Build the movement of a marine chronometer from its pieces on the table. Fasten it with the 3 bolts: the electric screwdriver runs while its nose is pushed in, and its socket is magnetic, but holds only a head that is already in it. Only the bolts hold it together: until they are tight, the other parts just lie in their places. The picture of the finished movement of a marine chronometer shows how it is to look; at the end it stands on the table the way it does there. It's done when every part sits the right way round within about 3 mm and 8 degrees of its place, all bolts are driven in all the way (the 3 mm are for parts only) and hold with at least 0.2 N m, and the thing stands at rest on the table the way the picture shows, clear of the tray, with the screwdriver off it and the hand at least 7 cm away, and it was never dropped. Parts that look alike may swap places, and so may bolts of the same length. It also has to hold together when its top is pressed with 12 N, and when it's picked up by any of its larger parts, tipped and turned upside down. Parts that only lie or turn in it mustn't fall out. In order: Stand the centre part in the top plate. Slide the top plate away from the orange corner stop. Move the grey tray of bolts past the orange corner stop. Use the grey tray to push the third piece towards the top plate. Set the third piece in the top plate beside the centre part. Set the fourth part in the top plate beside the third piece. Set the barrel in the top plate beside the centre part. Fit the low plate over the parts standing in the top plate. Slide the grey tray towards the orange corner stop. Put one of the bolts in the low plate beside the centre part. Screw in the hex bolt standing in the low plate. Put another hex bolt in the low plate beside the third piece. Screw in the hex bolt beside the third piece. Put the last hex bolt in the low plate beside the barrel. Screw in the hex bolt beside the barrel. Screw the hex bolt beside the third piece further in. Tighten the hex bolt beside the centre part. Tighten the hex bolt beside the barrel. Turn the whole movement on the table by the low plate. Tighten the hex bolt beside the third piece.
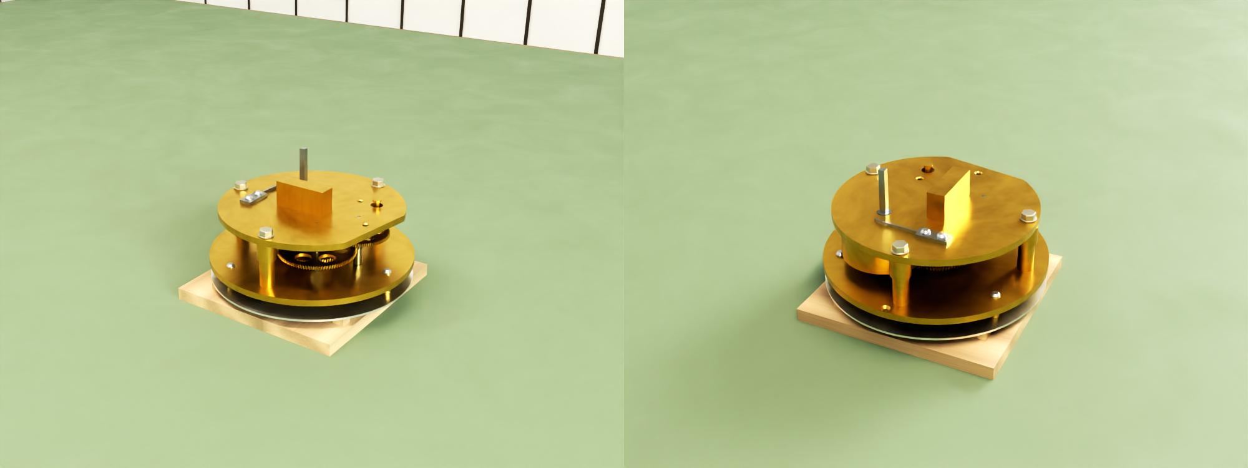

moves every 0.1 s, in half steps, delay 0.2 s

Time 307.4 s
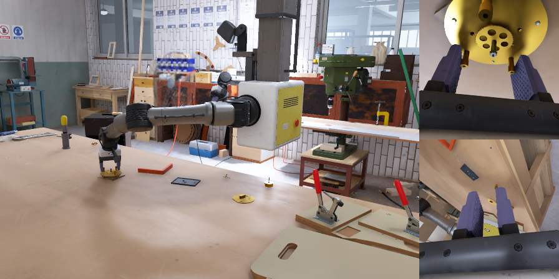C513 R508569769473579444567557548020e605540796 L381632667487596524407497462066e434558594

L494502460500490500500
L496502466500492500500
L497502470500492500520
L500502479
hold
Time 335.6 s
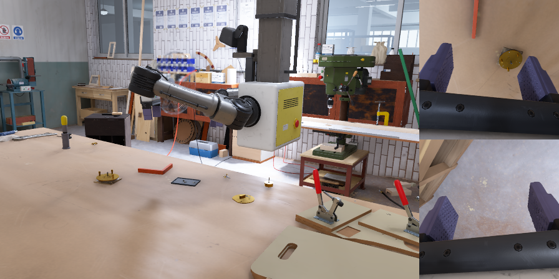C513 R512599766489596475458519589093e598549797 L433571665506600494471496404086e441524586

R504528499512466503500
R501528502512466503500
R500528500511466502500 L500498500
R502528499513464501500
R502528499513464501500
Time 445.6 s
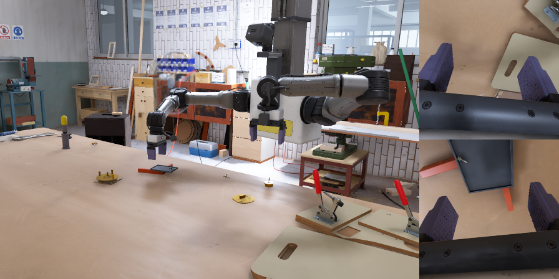C513 R441621682497600502471501404093e460558757 L550571549507600505588496453086e628523541

R528536490499502499500
R517526494
R507518495500500500500
R501514499
R500514500
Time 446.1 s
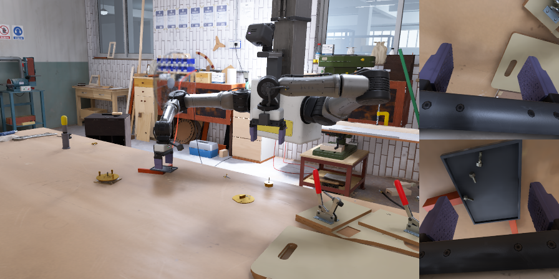C513 R448631679497600501470500405093e459561755 L550571549507600505588496453086e628523541

hold
hold
R499500499
hold
R500500500
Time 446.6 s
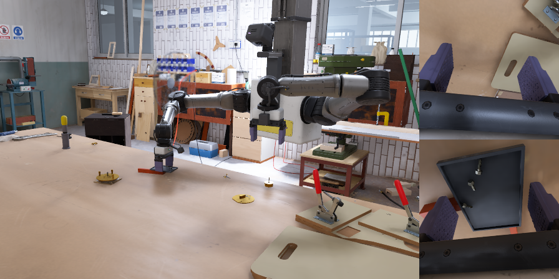C513 R449634679497600502471501404093e458562754 L550571549507600505588496453086e628523541

hold
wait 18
R499502499
hold
R500504500
hold
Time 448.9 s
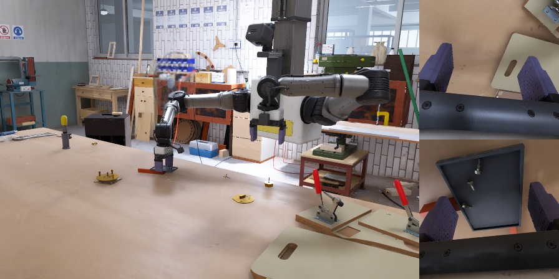C513 R448634679497600502471501404093e458562754 L550571549507600505588496453086e628523541

R499504501
R499504501
R500504500
R500504500
R500506500
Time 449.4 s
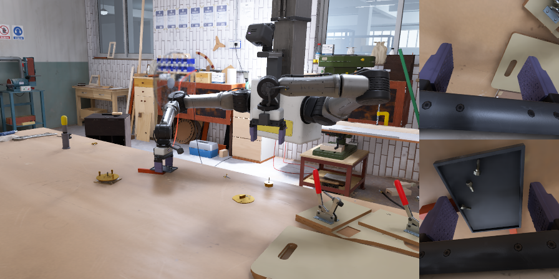C513 R448635679497600502471501404093e458562754 L550571549507600505588496453086e628523541

hold
R500500500
hold
hold
hold
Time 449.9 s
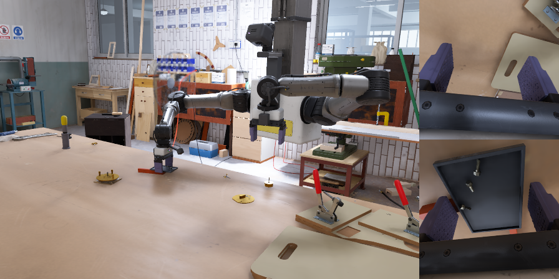C513 R448635679497600502470501404093e458562754 L550571549507600505588496453086e628523541

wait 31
R500500500500500500460
R500500500500500500460
R500500500500500500460
R500500500500500500460
R500500500500500500460
R500500500500500500490
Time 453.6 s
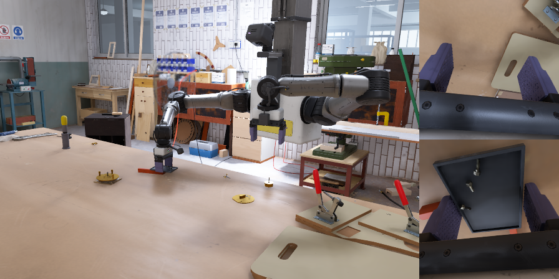C513 R448635679497600502470501404079e458562754 L550571549507600505588496453086e628523541

R500500500500500500490
R497496503500500500490
R493488507
R488482513
R484480518
R476480526500502500500
R468486538500504500500
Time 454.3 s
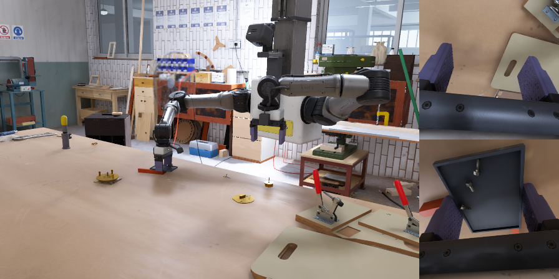C513 R447634681497600502471501404078e459562755 L550571549507600505588496453086e628523541

R462492550499506501500
R460496558499506501500
R456496560500506500500
R454496559500506500500
R456496557500506500500
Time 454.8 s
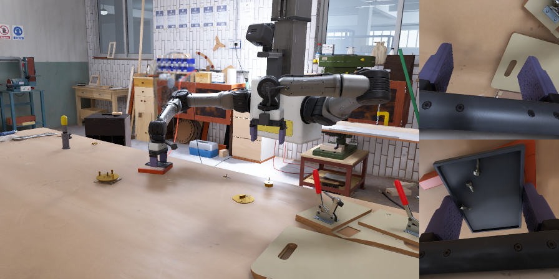C513 R439632692497600501467500406078e463560763 L550571549507600505588496453086e628523541

R460496555500506500500
R464500551
R469504542501504501500
R472508534501504501500
R472510531500504500500
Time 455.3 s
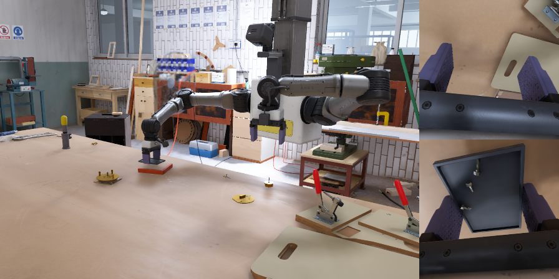C513 R429633707498600502463501407078e468560770 L550571549507600505588496453086e628523541

R472512531500504500500
R472514531500506500500
R473512529
R474506528500504500500
R476500526
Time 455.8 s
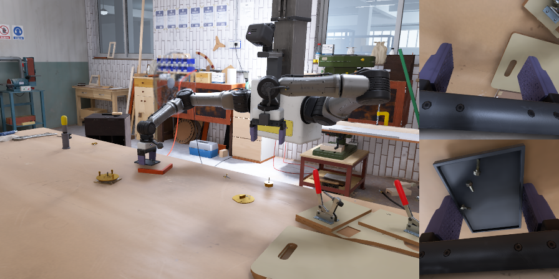C513 R422638715498600502459501409078e468560771 L550571549507600505588496453086e628523541

R477496525
R475496524500502500500
R474494522500504500500
R471494525
R470494527501504501500
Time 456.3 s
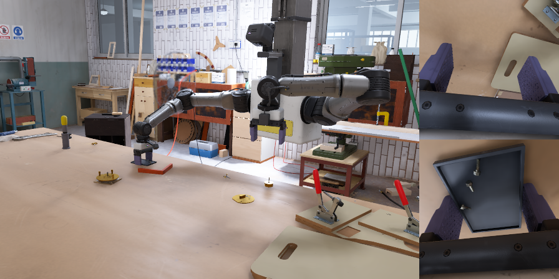C513 R416639722498600502457501410078e468561771 L550571549507600505588496453086e628523541

R467494530
R463492531499504501500
R462492533499504501500
R462494533500504500500e491496486
R463494534500504500500 Le500500500
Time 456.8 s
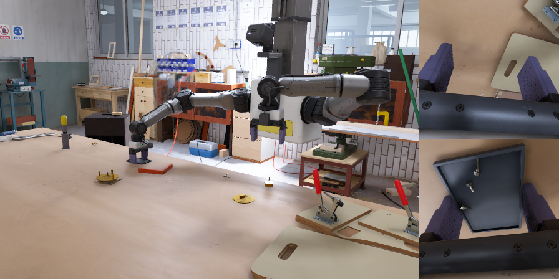C513 R408640729498600502454501411078e468561770 L550571549507600505588496453086e628523541

R460496534501506501500e489502485
R462496536
R459494538499504501500
R462496536500504500500
R463494534501504501500
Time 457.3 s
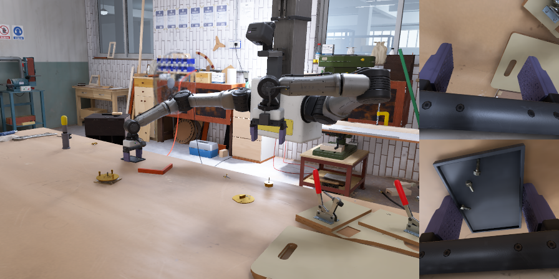C513 R400640737498600502450501413078e465562766 L550571549507600505588496453086e628522541

R467494530500504500500
R468494525
R474492522501502501500
R480498519501502501515
R486498512500502500500
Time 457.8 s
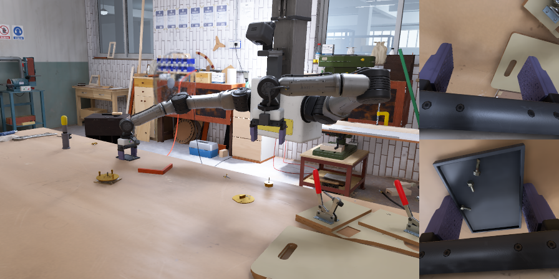C513 R390640746498600502447501415078e462565761 L550571549507600505588496453086e628522541

R492498506
R496498504
hold
hold
hold
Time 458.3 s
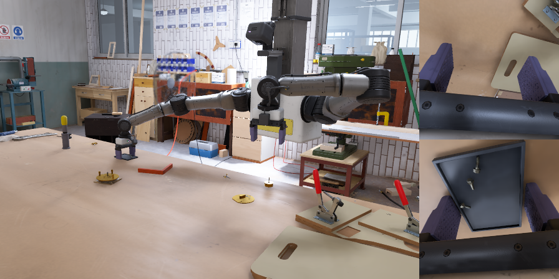C513 R387639749498600502446501416090e461566758 L550571549507600505588496453086e628522541

R500492500
R499480501
R497474503e500482508
R496476504
R485472511
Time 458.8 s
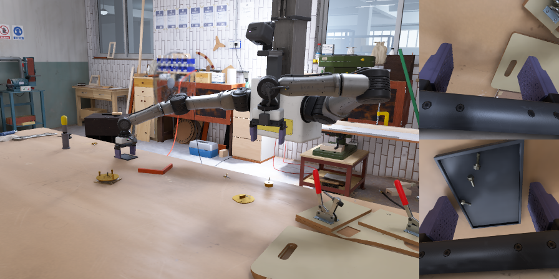C513 R387638749498600502446501416093e461565759 L550571549507600505588496453086e628522541

R474468522
R467470524
R468474523
R481484515
hold
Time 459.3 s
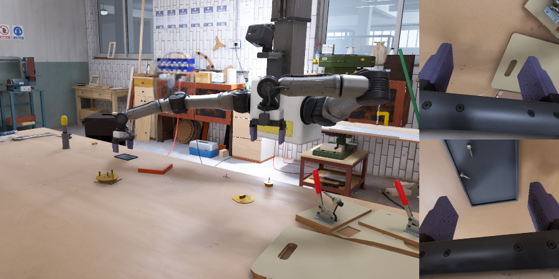C513 R382630753498600502446501416093e459564755 L550571549507600505588496453086e628524541

hold
hold
hold
hold
hold
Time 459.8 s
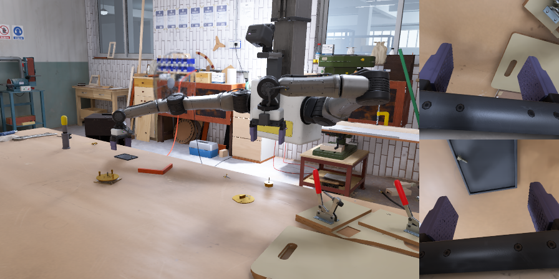C513 R380628755498600502446501416093e457565751 L550571549507600505588496453086e628524541

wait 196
R504496493500504500500
R515488481500512500500
R528476466500522500500
R542468449501530499500
R548464439501534499500
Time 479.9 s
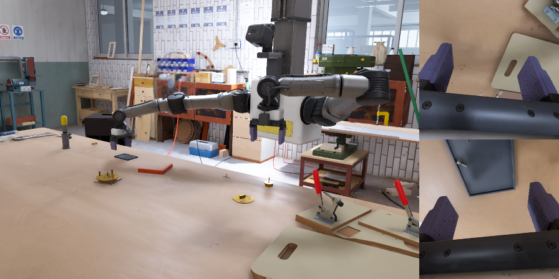C513 R381627753498600503443501418093e458563754 L550571549507600505588496453086e628524541

R554462433500536497500
R554462433500538497500
R551466436501538499500
R550466434501538499500e511486515
R551466433500538497500
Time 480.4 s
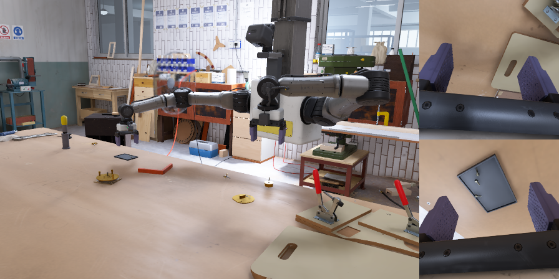C513 R392619738500600504423502436093e465557767 L550571549507600505588496453086e628524541

R551466433500538497500
R552468434500538497500
R554466433501538499500
R551466433501538499500
R550464431501538499500
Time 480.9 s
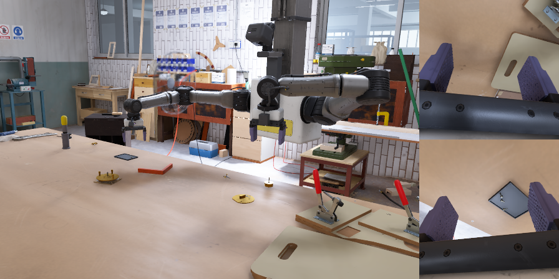C513 R407609718502600504405503470093e467555770 L550571549507600505588496453086e628523541

R552462431501538496500
R554464430503538497500
R555468431501538499500e485486475
R555468431501538499500
R552464434501538499500
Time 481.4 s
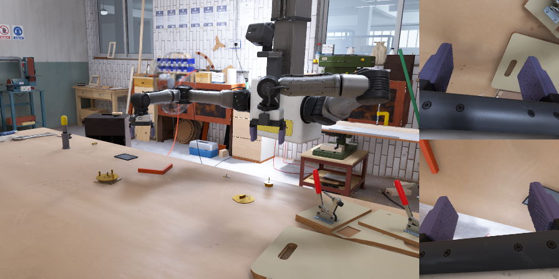C513 R421599699504600505400504505093e465554766 L550571549507600505588496453086e628523541

R551462436503538497500
R550462434501538499500e480480460
R548464433501538499500 Le501506501
R550464434501538499500e481480453
R552466434504536498500
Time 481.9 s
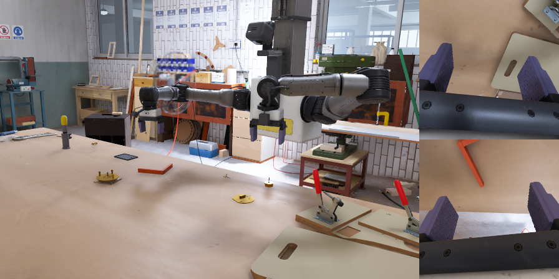C513 R434590681507600505408504539093e460550758 L550571549507600505588496453086e628522541

R552460434503536500500
R554462433503538500500
R555462434501538499500
R555464437503538497500
R553466440504538498500e490468440
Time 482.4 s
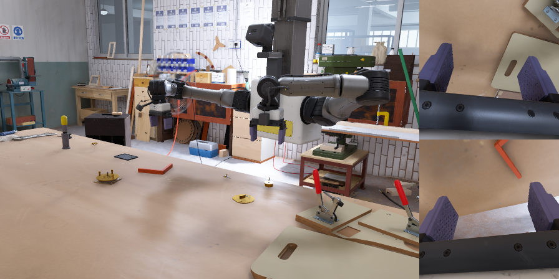C513 R448580663509600505427503568093e455544744 L550571549507600505588496453086e628523541

R546470444503534500500
R536476455503526500500
R524484471501518499500
R511492485
hold
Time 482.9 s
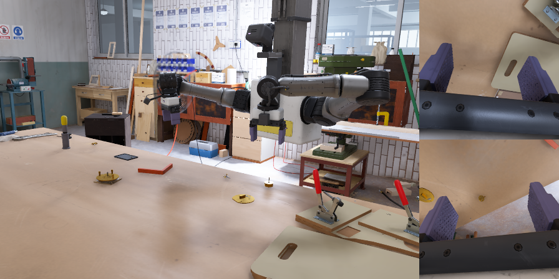C513 R459572649511599504450502586093e453537729 L550571549507600505588496453086e628523541

hold
hold
hold
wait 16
B500500498
B500500494
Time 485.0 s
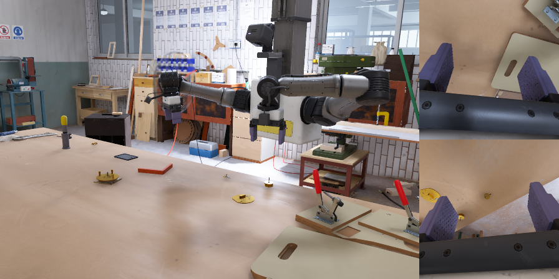C513 R461570646511599504455502589093e453537727 L550571549507600505588496453086e628523541

B501500489
B501500485
B501500481
B501500477
B501501473
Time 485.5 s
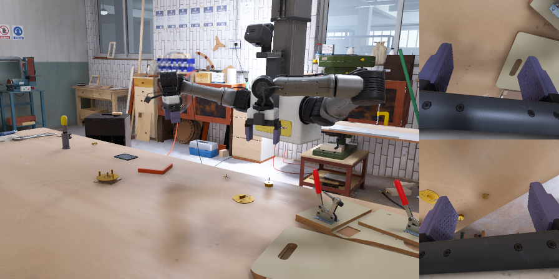C513 R460571649511599504457502590093e454537731 L546571550507600504587496450086e624523540

B502501469
B503500465
B503501461
B503501458
B504501454
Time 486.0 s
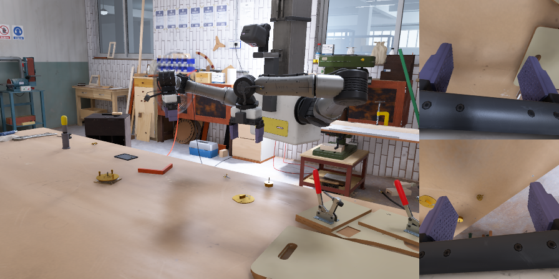C513 R457571664512599502468502595093e459537744 L530571556507600504580496440086e609523537

B505502450
B505503446
B506503443
B507503440
B508504437
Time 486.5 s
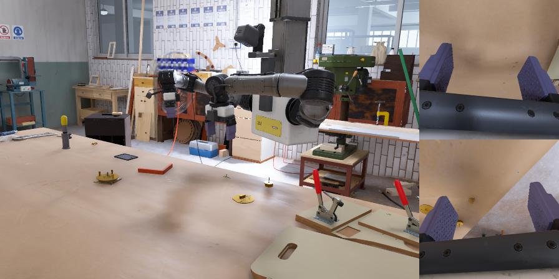C513 R455570686512599500486502599093e472537764 L508571567508600502568496427086e582523534

B508506434
B509507431
B510507429
B510508426
B510510423
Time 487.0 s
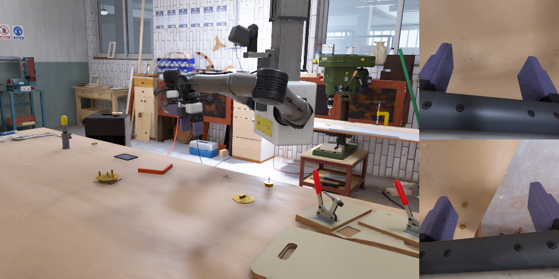C513 R457571711512599497507502600093e493537786 L483571583508600500551496414086e546523535

B510512422
B510513420
B511514418
B510516416
B509517414
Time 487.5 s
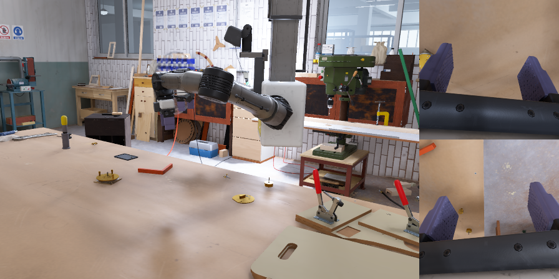C513 R469571740510599494535502594093e523537801 L458571609508600498524496403086e504523546

B509518413
B508520412
B507521412
B506522411
B504522410
